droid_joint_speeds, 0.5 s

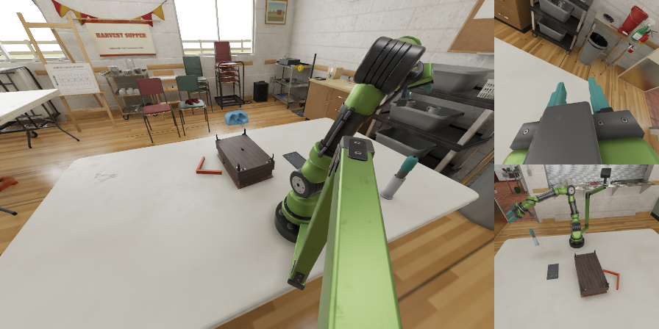R joints 38 -13 -70 102 -67 34 10, -281 -429 406, -57 -69 -46, -80 33 50, 45. Camera 16 421 561, 33 -73 -60, -91 -41 0

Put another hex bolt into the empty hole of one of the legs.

[0.22, 0.21, 0.49, 0.11, -0.57, -0.36, 1.06, 0.60]
